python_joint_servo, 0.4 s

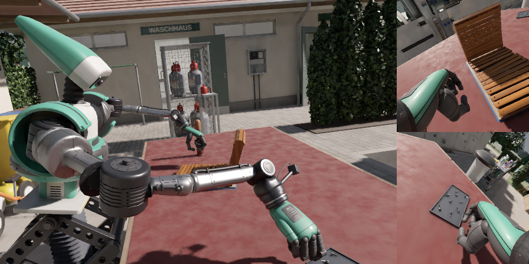R joints 82 50 -81 73 42 -78 99, 650 -406 25, 10 4 -99, 40 -92 0, 4, tips 18 33 107, 18 61 108, 6 43 74, -10 40 66, -21 39 60. L joints 108 89 -110 102 114 -42 -13, 497 362 79, -8 -31 -95, -95 31 -2, 5, tips 18 -32 107, 18 -62 108, 6 -43 74, -10 -40 66, -21 -39 60. Torso joints 186. Base. Camera 361 -936 481, 11 97 -22, 99 -14 -9
right.servo_j([1.438, 0.868, -1.415, 1.276, 0.733, -1.361, 1.728])
right.gripper.move(0.004)
right.move_thumb(0.018, 0.033, 0.107)
right.move_index(0.018, 0.061, 0.108)
right.move_middle(0.006, 0.043, 0.074)
right.move_ring(-0.010, 0.040, 0.066)
right.move_little(-0.021, 0.039, 0.060)
left.servo_j([1.891, 1.556, -1.921, 1.786, 1.993, -0.728, -0.225])
left.gripper.move(0.005)
left.move_thumb(0.018, -0.032, 0.107)
left.move_index(0.018, -0.062, 0.108)
left.move_middle(0.006, -0.043, 0.074)
left.move_ring(-0.010, -0.040, 0.066)
left.move_little(-0.021, -0.039, 0.060)
torso.move(0.186)
base.move(0.000, 0.000, 0.000)

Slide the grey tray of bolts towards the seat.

right.servo_j([1.442, 0.820, -1.412, 1.206, 0.730, -1.348, 1.708])
right.move_index(0.018, 0.062, 0.108)
right.move_little(-0.021, 0.039, 0.059)
left.servo_j([1.891, 1.555, -1.921, 1.785, 1.993, -0.727, -0.225])
